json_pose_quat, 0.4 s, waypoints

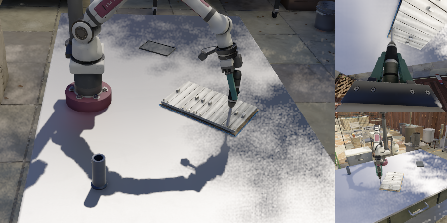R 494 -212 161, 31 -13 -94, 40 92 1, 31. Camera 69 -1439 925, 13 82 -56, 99 -12 7
{"arm": {"position": [0.494, -0.212, 0.161], "rotation": [0.167, 0.201, 0.965, -0.032], "gripper": 0.031}}

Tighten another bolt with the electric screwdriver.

{"arm": {"position": [0.494, -0.212, 0.156], "rotation": [0.169, 0.201, 0.964, -0.034], "gripper": 0.000}}
